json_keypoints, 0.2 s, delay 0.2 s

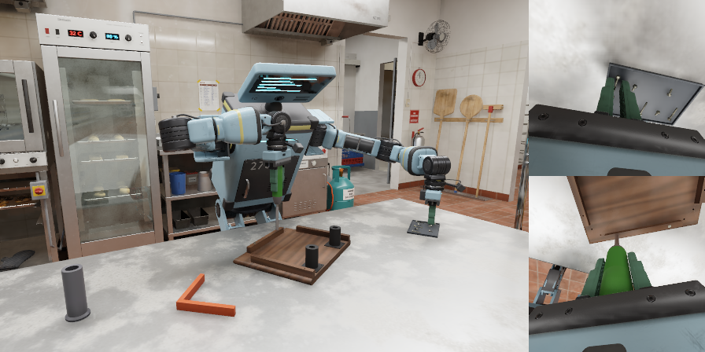R 404 -140 184, 0 -1 -100, 54 -84 1, 34. L 562 430 19, 0 0 -100, 53 -85 0, 11. Base. Camera 1323 -665 421, -87 45 -19, 46 89 -1
{"right": {"points": [403.2, -139.0, 303.8, 389.1, -117.4, 183.6, 418.3, -162.4, 184.1]}, "left": {"points": [562.1, 430.3, 139.0, 569.7, 416.9, 19.1, 553.3, 442.8, 19.0]}, "base": [0.0, 0.0, 0.000]}

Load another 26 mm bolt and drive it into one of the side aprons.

{"right": {"points": [403.5, -139.3, 299.6, 391.7, -121.3, 179.6, 415.4, -157.9, 179.7]}, "left": {"points": [564.1, 428.2, 136.9, 571.8, 414.5, 17.0, 555.2, 440.8, 16.9]}, "base": [-0.1, 0.0, 0.000]}
